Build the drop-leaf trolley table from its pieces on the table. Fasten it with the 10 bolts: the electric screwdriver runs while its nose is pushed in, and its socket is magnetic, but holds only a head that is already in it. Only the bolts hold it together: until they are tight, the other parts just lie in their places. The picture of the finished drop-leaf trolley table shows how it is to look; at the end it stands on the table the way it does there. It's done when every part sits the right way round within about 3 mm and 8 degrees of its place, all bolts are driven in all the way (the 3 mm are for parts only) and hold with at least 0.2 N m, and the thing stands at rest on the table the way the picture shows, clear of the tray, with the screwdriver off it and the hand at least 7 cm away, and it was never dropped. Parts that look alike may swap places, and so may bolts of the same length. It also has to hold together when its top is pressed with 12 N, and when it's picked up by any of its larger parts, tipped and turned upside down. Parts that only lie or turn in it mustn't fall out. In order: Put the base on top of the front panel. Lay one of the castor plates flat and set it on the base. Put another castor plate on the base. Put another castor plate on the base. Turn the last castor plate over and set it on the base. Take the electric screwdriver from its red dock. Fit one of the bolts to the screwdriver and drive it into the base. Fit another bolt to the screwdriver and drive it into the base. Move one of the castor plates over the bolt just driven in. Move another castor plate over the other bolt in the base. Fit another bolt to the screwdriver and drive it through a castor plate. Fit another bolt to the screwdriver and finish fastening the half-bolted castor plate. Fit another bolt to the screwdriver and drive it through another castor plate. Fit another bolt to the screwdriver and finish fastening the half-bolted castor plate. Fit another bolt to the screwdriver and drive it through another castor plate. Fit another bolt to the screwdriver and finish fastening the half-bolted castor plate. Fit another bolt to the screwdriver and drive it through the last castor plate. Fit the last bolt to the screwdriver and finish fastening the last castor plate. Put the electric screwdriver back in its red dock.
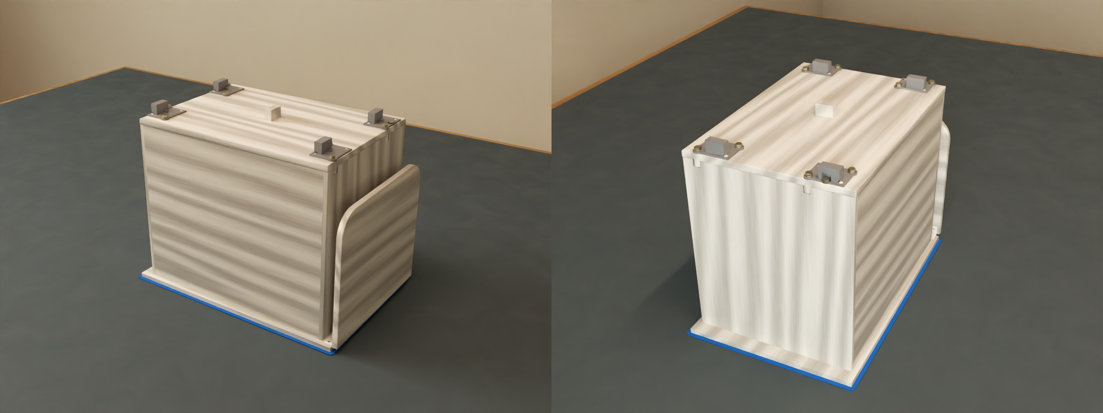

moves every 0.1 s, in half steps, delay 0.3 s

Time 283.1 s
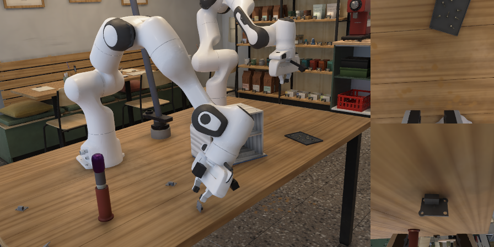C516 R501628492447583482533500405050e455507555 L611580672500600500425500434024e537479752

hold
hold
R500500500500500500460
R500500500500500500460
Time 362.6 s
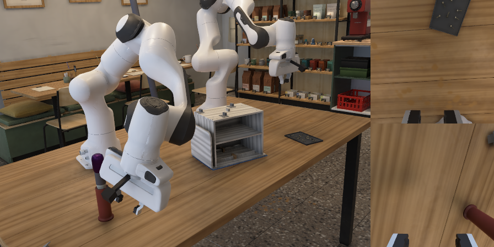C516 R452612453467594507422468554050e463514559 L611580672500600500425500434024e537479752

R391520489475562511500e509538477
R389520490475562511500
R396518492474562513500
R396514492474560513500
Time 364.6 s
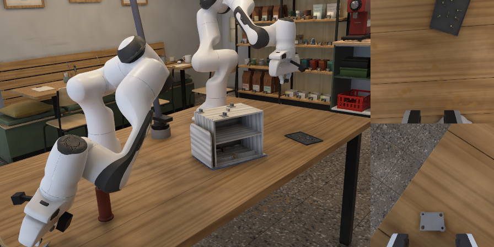C516 R398628449457590509519500598050e463534544 L611580672500600500425500434024e537479752

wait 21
R500504500499500497500
R500512500498500492500
R499524502498500487500
R499534502497500485500
R502536501497500489500
R501526498499500495500
R501514498
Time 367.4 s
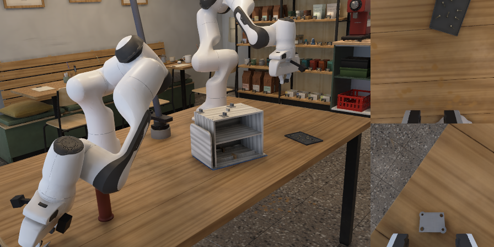C516 R398631449462592508519500598050e461533543 L611580672500600500425500434024e537479752

hold
hold
R502500501500500500460
R502500501500500500460
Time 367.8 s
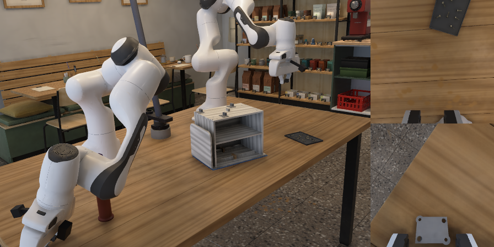C516 R398637449466594507519500598050e459534540 L611580672500600500425500434024e537479752

R500500500500500500460
R500500500500500500460
R500500500500500500490
R500500500500500500490
R500500500500500500490
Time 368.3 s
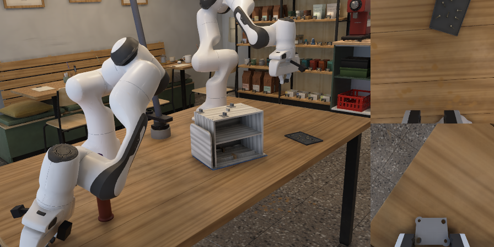C516 R398637449466594507519500598035e459534541 L611580672500600500425500434024e537479752

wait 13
R500500500498500499500
R498498499497500489500e490488497
R497496501495500476500
R495494501495500462500
R495492501492500451500
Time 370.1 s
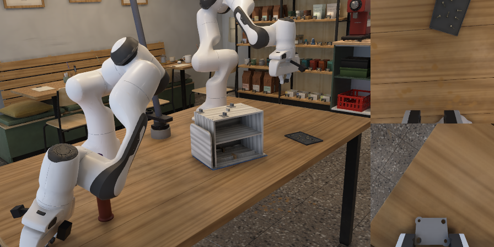C516 R398637449467594506519500598035e459533541 L611580672500600500425500434024e537479752

R492492502491502444500
R492492502491502444500
R490492501491502444500
R490494501490500443500e416474473
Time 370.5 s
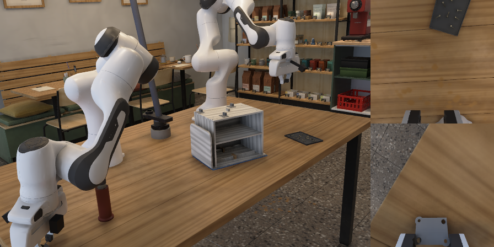C516 R397636449496600501518500598035e450524537 L611580672500600500425500434024e537479752

R487496502490500443500
R489498503490500443500
R489500503491502444500
R489500503490502446500
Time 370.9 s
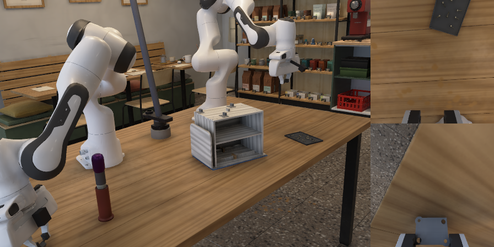C516 R396634449535593494518500598035e432515532 L611580672500600500425500434024e537479752

R489502503491500455500
R489502503496500472500
R489506503502500501500
R485510505506502529500
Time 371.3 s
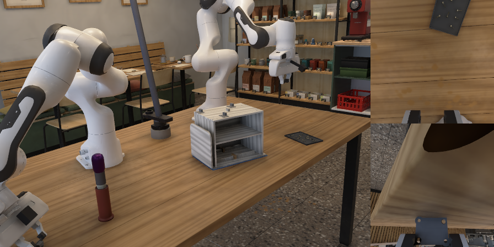C516 R394634450568572487518500598035e415515526 L611580672500600500425500434024e537479752

R488512505509500547500
R488514505511500555500 L500500500
R492512502512500558500e584504519
R494510503512500558500
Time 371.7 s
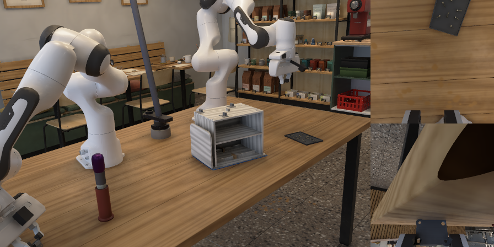C516 R391635450564576487519501598035e412516526 L611580672500600500425500434024e537479752

R494510503512498558500
R495512501511498555500
R497512501509498545500 L500500500
R497514501505500531514
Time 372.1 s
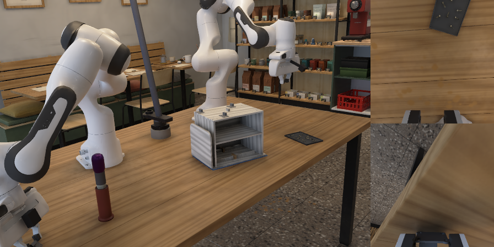C516 R389636451529595494519500598035e428516529 L611580672500600500425500434024e537479752

R495510501503500518513
hold
R498500499
hold
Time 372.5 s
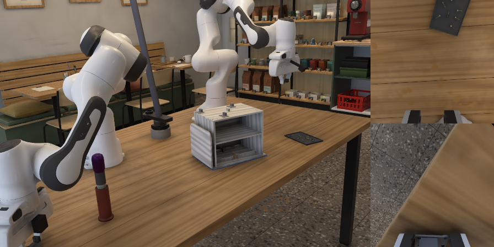C516 R388638451502600500519500598045e441521532 L611580672500600500425500434024e537479752

hold
R502500501 L500500500
hold
R500500500
hold
